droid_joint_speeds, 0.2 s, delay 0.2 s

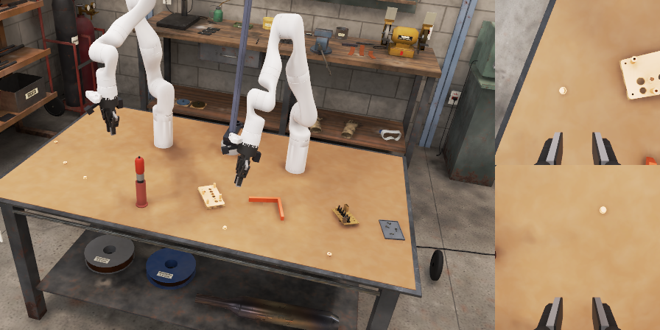R joints -33 13 -24 107 5 62 150, 408 -409 241, 0 1 -100, -61 -80 -1, 28. L joints 44 20 29 117 -24 27 70, 493 157 172, 32 -12 -94, -89 -38 -26, 28. Camera 1915 461 1125, -84 -16 -52, -23 97 8

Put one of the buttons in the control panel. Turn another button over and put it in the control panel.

[-0.26, 0.21, 0.21, 0.06, 0.00, -0.30, 0.00, 0.68, -0.80, 0.42, -1.02, 0.08, -0.87, -0.92, -0.28, 0.68]
